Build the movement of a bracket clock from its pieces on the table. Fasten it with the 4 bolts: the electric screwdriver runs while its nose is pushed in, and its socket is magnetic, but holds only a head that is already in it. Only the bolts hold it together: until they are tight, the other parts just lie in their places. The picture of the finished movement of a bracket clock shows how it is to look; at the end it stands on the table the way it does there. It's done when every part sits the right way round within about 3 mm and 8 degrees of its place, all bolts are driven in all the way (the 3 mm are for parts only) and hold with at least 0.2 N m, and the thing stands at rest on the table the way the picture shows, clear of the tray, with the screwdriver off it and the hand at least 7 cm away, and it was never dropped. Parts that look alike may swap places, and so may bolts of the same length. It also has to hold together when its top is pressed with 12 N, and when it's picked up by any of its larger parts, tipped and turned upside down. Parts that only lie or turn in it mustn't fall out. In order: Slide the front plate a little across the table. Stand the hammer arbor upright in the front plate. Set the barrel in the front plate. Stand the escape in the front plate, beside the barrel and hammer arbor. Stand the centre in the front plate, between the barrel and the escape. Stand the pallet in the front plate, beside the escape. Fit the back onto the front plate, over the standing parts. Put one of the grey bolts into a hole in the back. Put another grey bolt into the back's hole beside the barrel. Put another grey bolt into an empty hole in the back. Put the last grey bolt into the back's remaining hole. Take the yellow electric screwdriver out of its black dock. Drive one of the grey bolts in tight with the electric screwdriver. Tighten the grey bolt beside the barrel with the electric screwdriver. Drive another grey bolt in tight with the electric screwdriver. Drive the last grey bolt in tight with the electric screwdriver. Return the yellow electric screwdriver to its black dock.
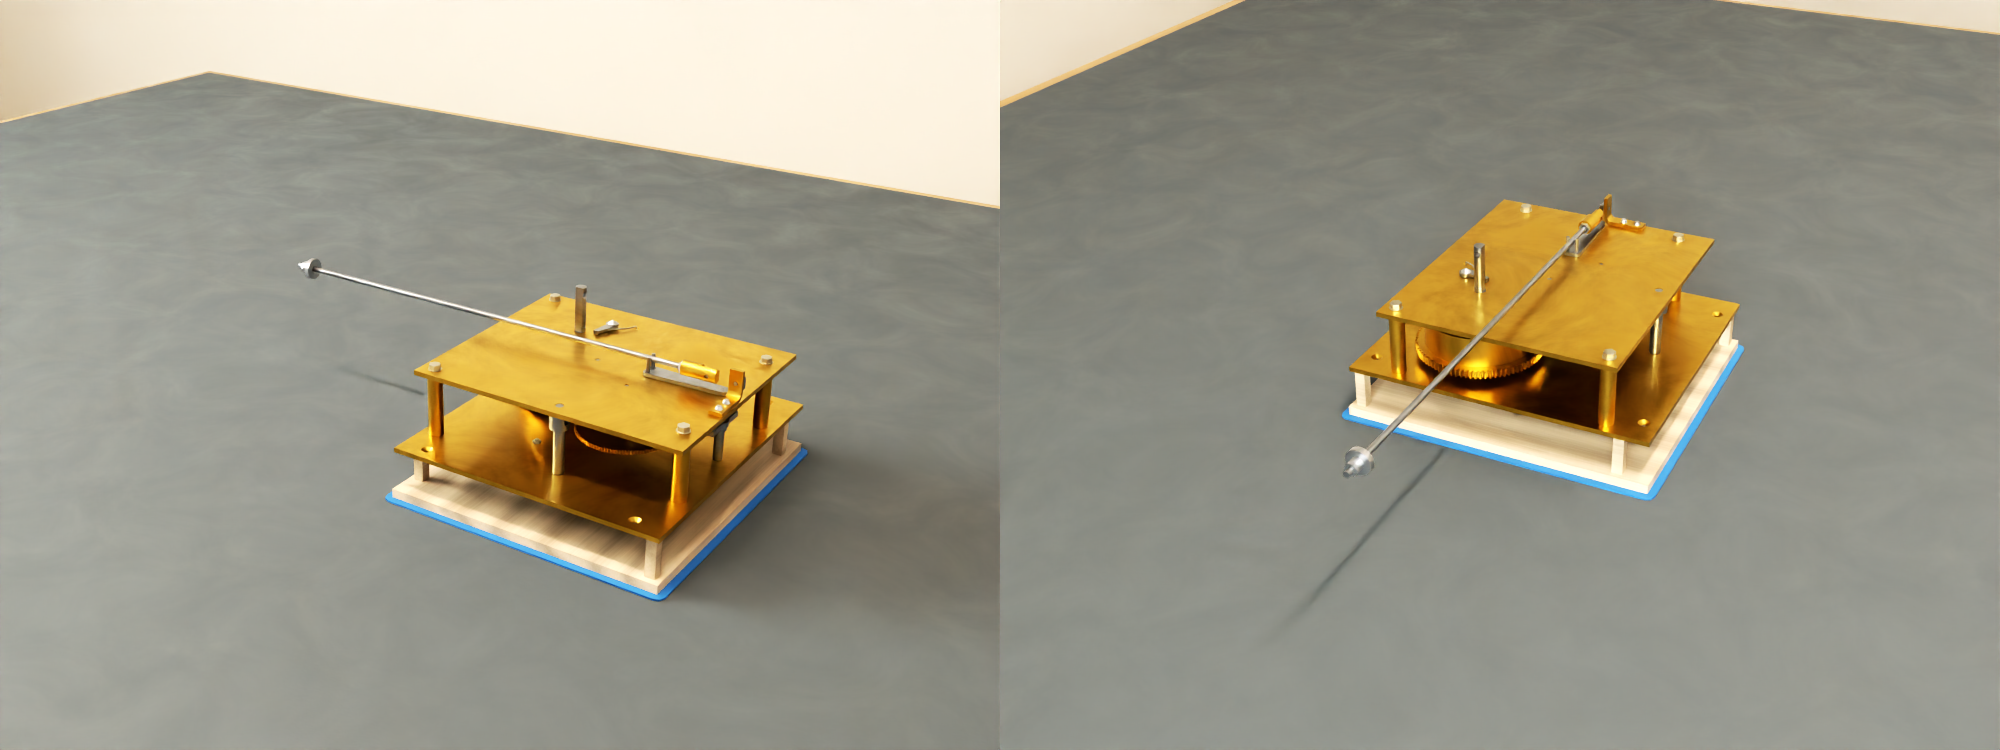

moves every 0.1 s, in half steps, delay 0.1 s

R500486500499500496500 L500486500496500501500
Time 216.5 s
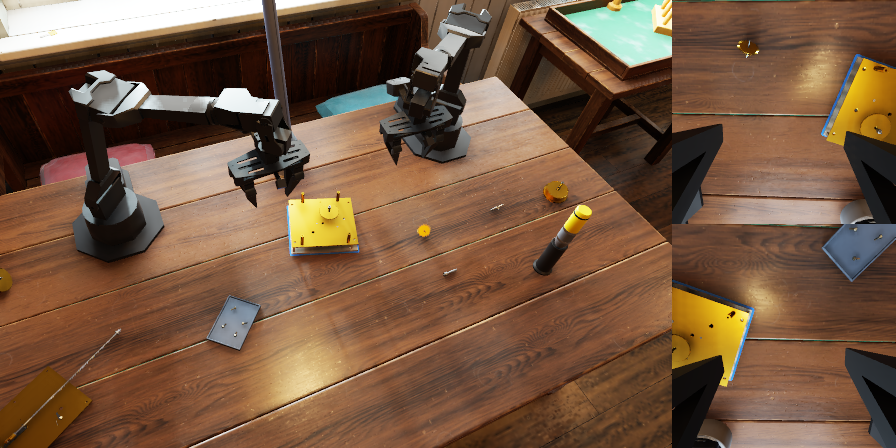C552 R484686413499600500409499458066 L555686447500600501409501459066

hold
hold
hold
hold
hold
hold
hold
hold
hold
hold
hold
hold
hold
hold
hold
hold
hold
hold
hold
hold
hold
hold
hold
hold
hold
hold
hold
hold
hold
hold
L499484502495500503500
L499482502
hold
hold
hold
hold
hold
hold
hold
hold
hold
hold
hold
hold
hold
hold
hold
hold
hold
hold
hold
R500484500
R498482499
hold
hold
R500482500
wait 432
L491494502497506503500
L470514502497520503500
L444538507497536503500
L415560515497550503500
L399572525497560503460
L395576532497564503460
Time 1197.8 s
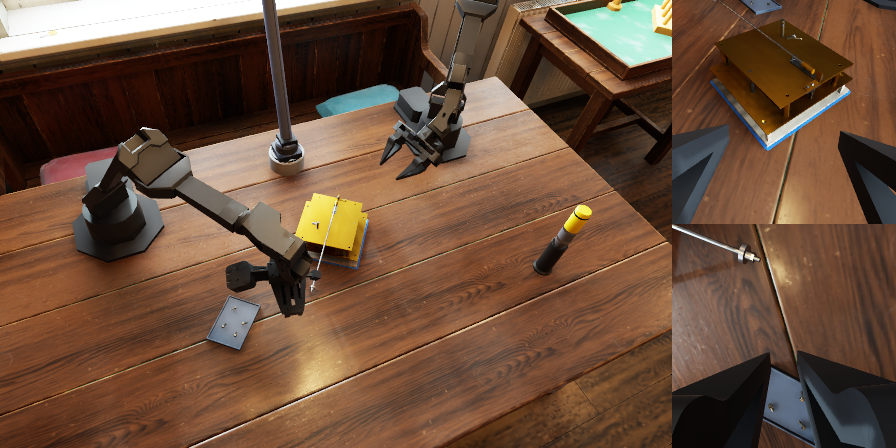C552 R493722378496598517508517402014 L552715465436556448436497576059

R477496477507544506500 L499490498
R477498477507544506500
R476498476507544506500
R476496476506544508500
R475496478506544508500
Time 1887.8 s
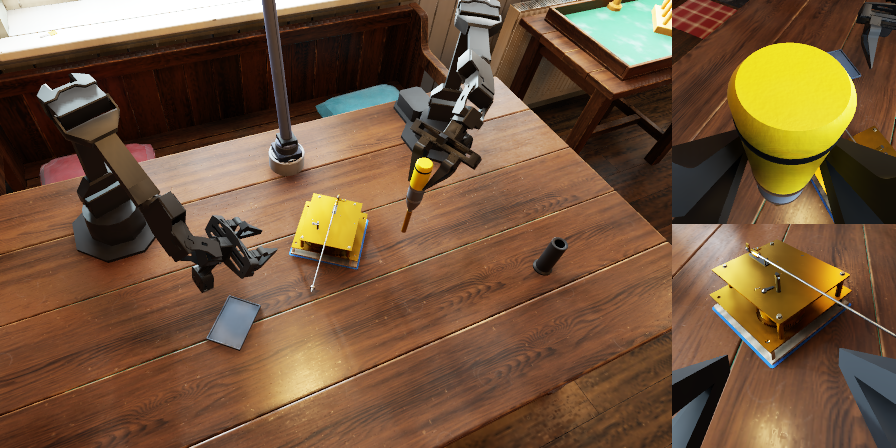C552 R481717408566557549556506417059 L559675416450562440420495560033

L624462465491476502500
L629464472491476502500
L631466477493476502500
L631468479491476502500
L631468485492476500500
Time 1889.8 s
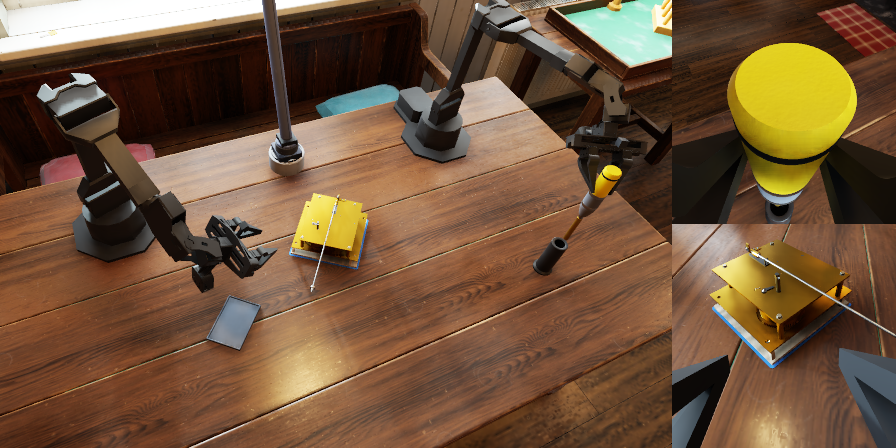C552 R481717408566557549556506417059 L653676419496561421400498504033

L496480499
L494466498492500498500
L494462498
hold
hold
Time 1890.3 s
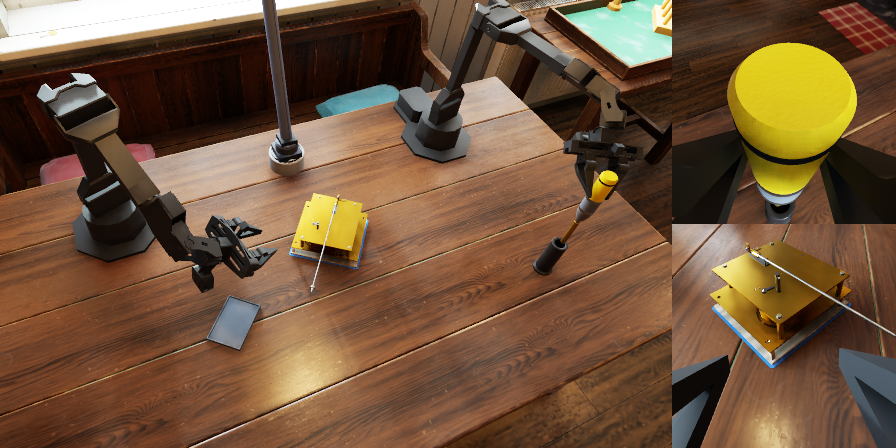C552 R481717408566557549556506417059 L653679419496561421400497503033

L497460497491500495500
hold
hold
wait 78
L497472497
L499494496492500498500
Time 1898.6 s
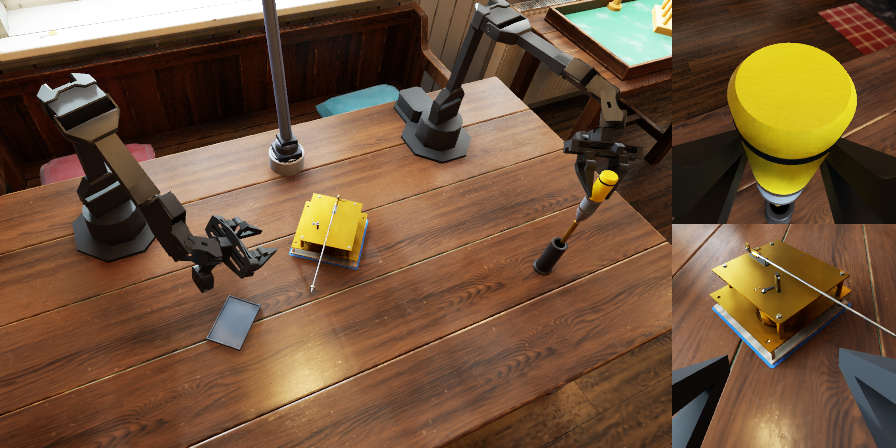C552 R481717408566557549556506417059 L653679419496561421400497503033

L500514494494500498500
L497528495
L497532495
L497528497
L497520497
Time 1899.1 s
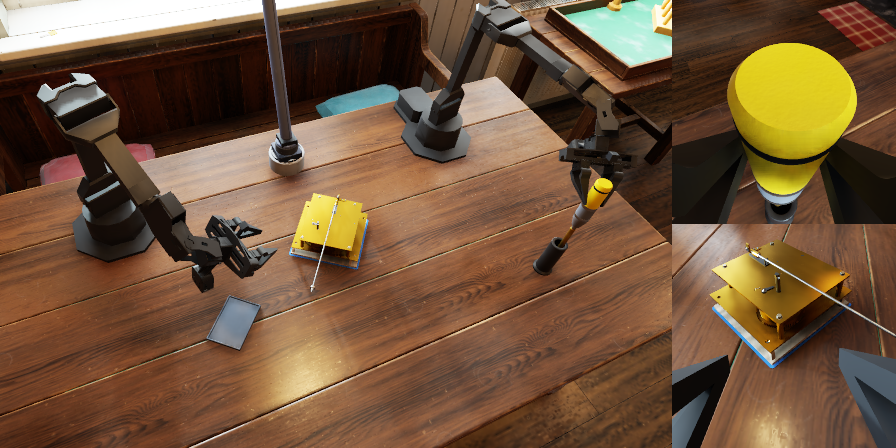C552 R481717408566557549556506417059 L653685418496561421400498504033

L497508497
L499492496
L499476496
L499466496492500498500
hold
hold
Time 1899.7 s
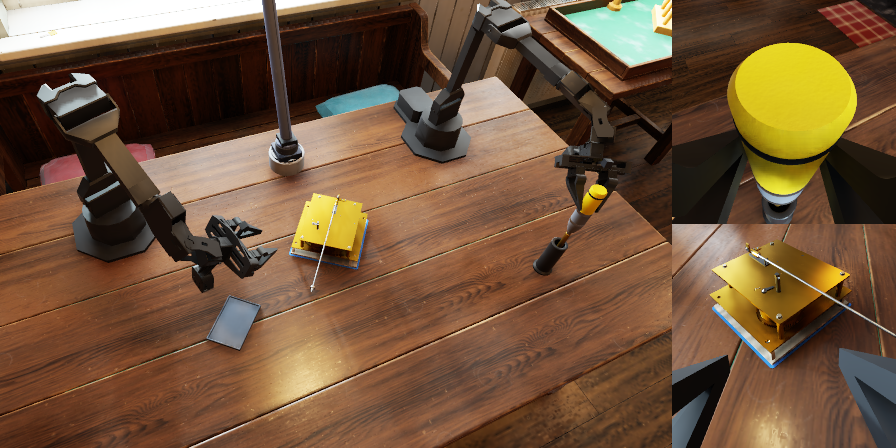C552 R481717408566557549556506417059 L653689418496561421400497504033

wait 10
L499484496
L500508494494500498500
L500532494496498499500
L502546494
L502550494498498499500
L501548496
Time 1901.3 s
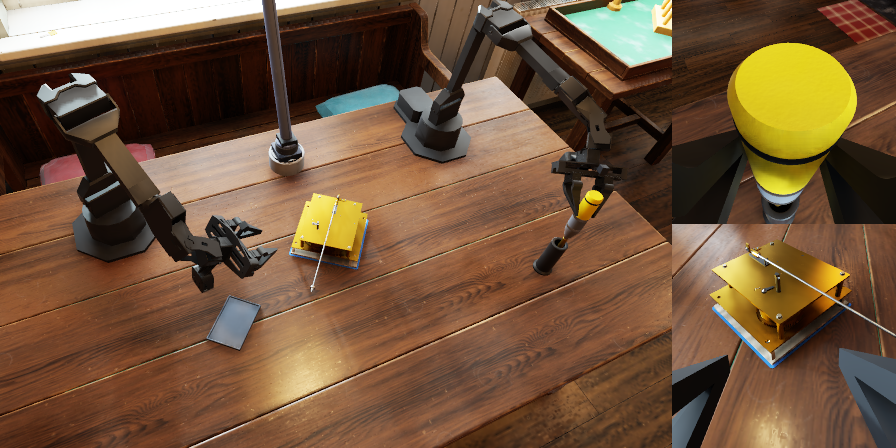C552 R481717408566557549556506417059 L653695418496561421400498504033

L501540496
L499530498
L501516498
L499504496496498499500
L500490494
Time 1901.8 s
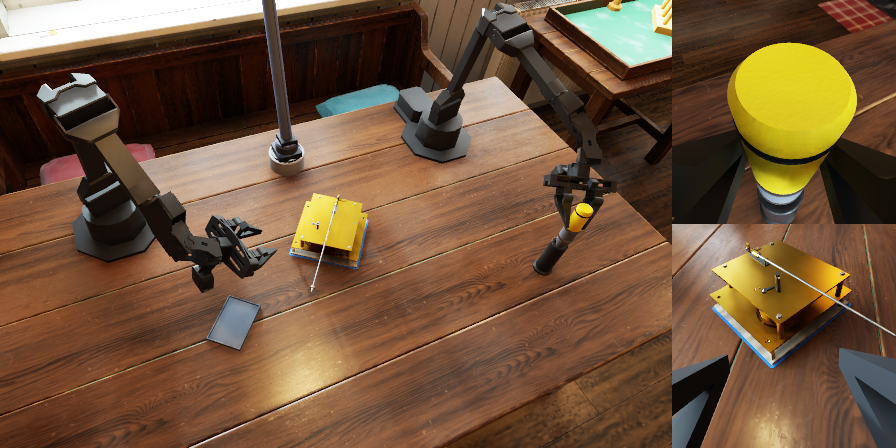C552 R481717408566557549556506417059 L653705419496561421400497503033

L500478492495500495500
L500474494
L500472492493502494500
hold
hold
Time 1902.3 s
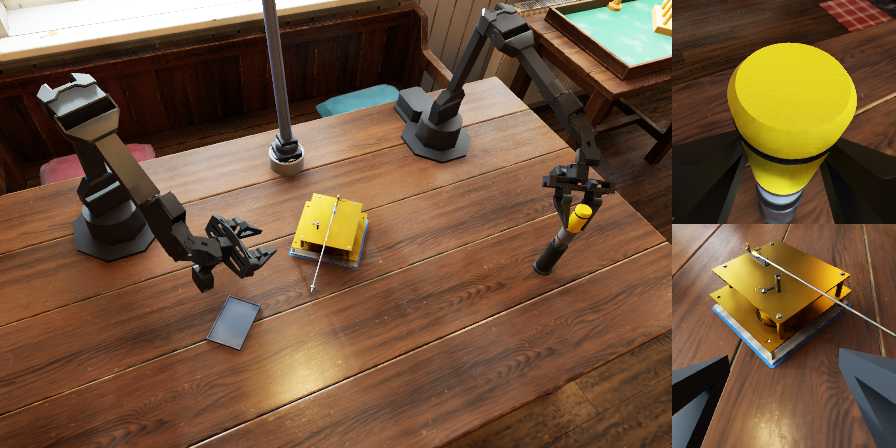C552 R481717408566557549556506417059 L653706419496561421400497503033

hold
hold
L502472492493500496527
hold
hold
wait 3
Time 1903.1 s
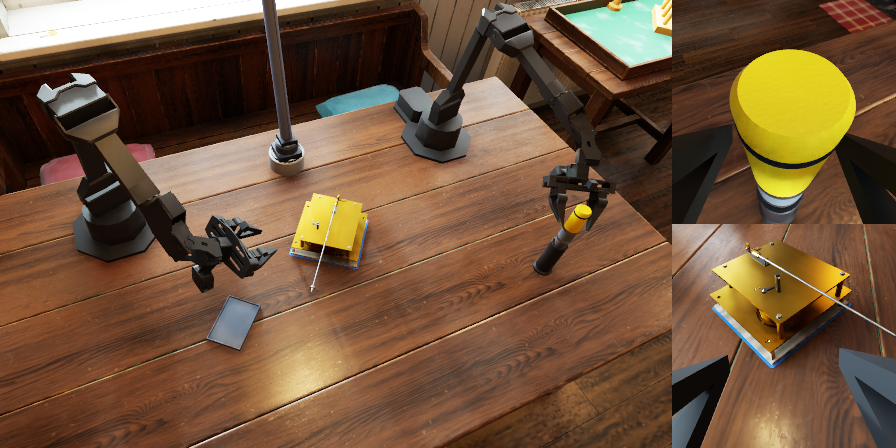C552 R481717408566557549556506417059 L653705419496561421400497503060

hold
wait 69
L501476496
R502466499494500492500 L501466511
R501436498486500484500 L501450532
R498406501479500477500 L498428558
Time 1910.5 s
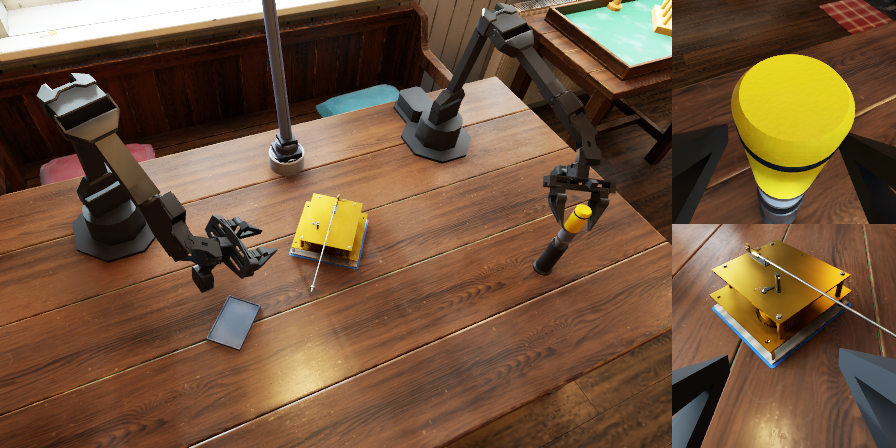C552 R481717408566557549556506417059 L653705419496561421400497503060

R495388503476500474500 L491406576493502496500
R493396504478500475500 L467394572488504492500
R493412504483500480500 L438392557483510487500
R495434503488500484500 L412394537479512486500
R498454501 L400396523478516483500
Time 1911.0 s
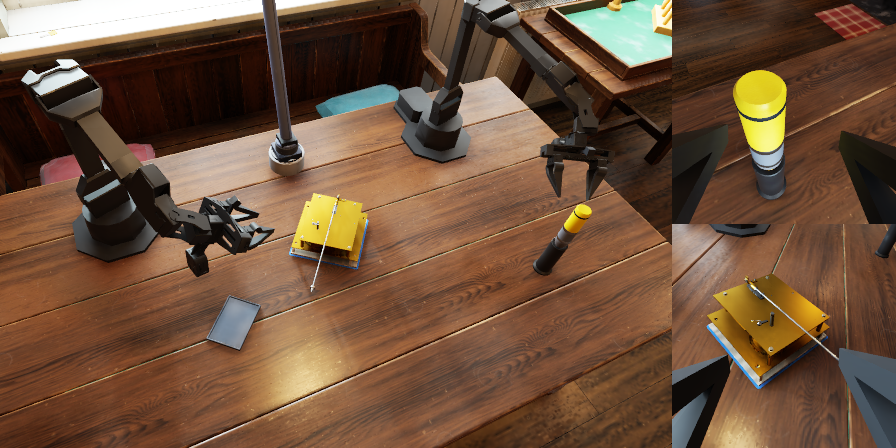C552 R480701409573554542556489418059 L649691431496558418400501505060

R501470498 L392402521475516485500
R503480497497502495500 L390408527475516487500
L387422532474516488500
R503482497 L379436536476518491500
L373456537479520494500
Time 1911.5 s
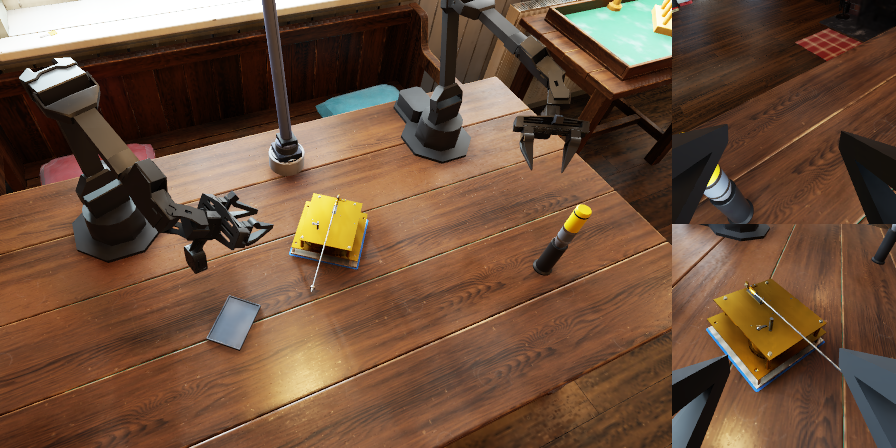C552 R480699409574553542556487418059 L628676436491547412402510516060

L368474539482522497500
L371488542485522500500
L374498547487524501500
L381506551489524503500
L384514556489524503500
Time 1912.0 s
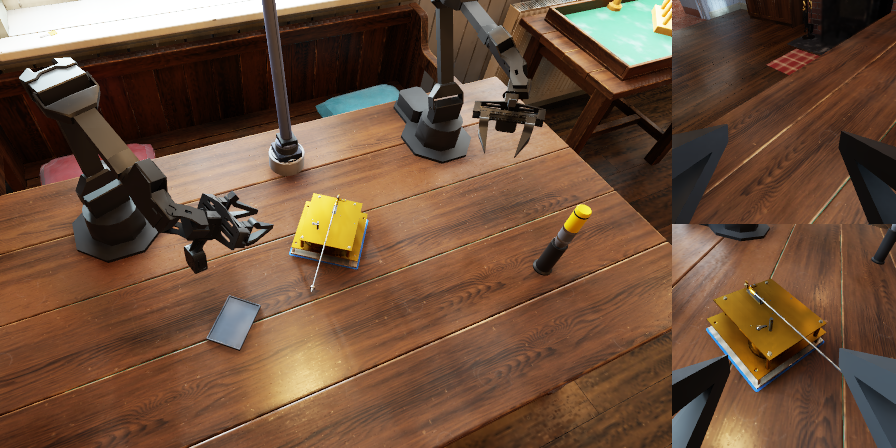C552 R480699409574553542556487418059 L602675443477539411406513530060

L389520562491524504500
L391522569491524504500
L398526575490526505500
L405532579490526505500
L413546577496526505500
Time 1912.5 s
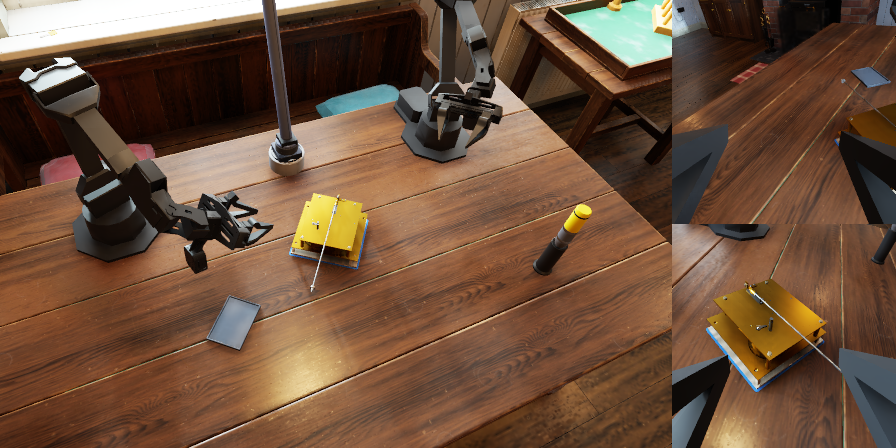C552 R480699409574553542556487418059 L580681456460534415412513546060

L421558573503524505500
L431578561513522504500
L441594548520520502500
L452604538528516498500
L460610537530514496500
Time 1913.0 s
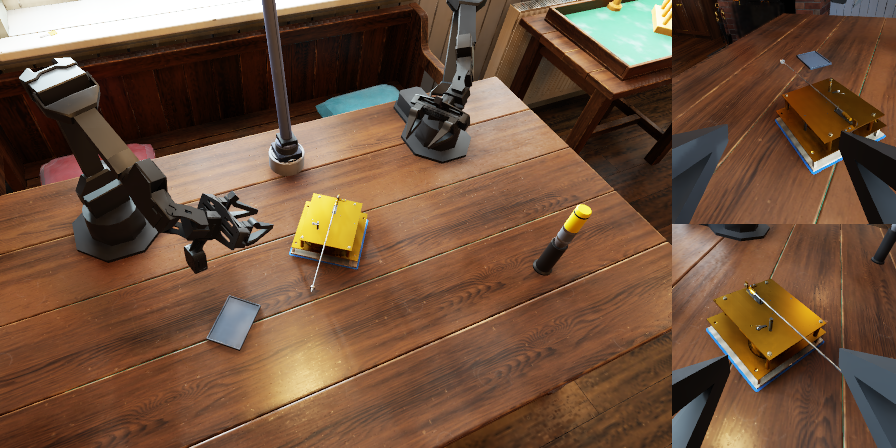C552 R480699409574553542556487418059 L565696469446539425421508561060

L466604538531512494500
L474594540527510493500
L479576536523508494500
L485560529518506495500
L491538518511504497500
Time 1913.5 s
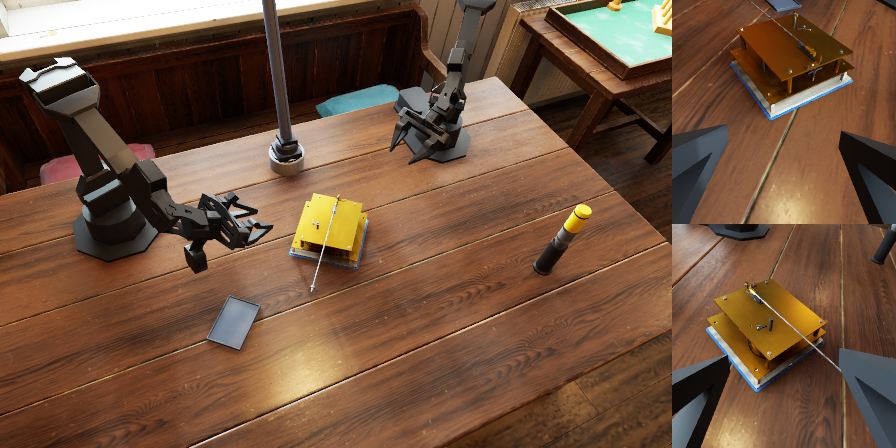C552 R480699409574553542556487418059 L559715477443555439426499567060

L495520509
L498506501
L499496498499500502500
hold
hold
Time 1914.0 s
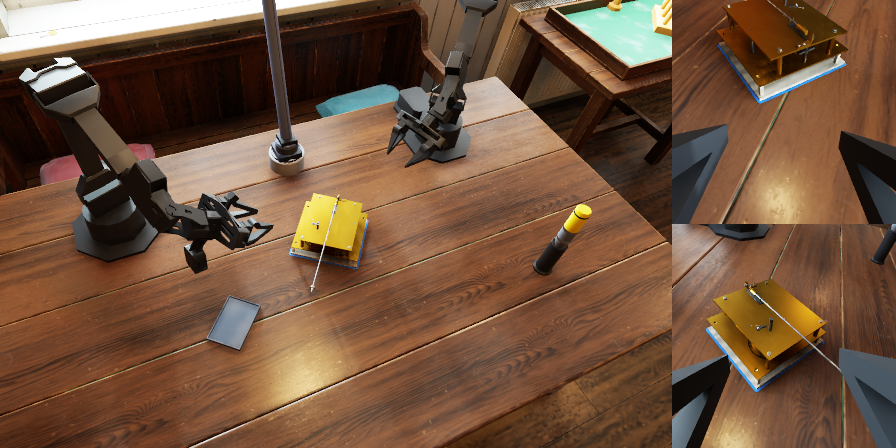C552 R480699409574553542556487418059 L559719479443557442427497568060

hold
hold
hold
hold
hold
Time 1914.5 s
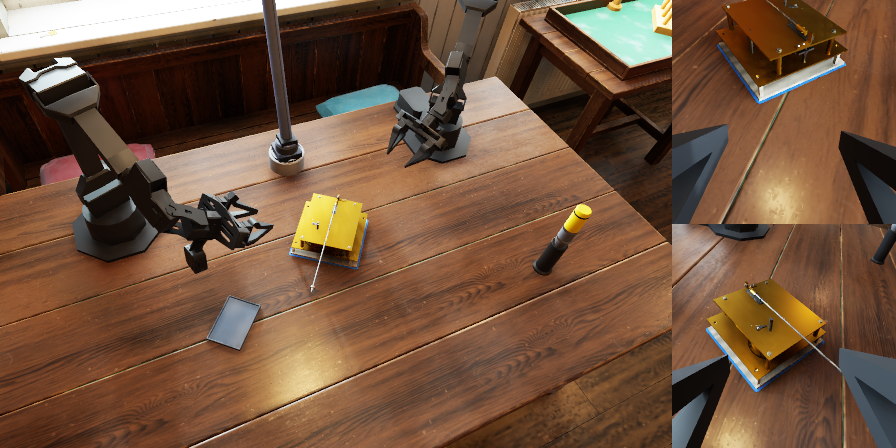C552 R480699409574553542556487418059 L559719479443557442427496568060

hold
hold
hold
hold
hold
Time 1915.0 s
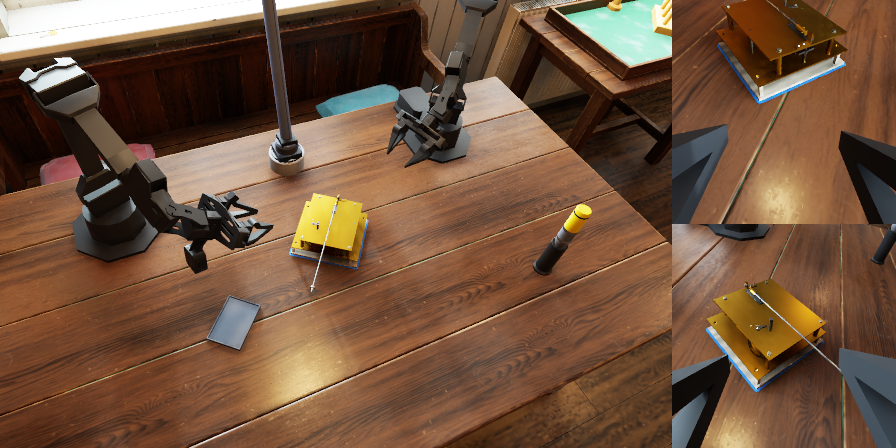C552 R480699409574553542556487418059 L559719479443557442427496568060

done
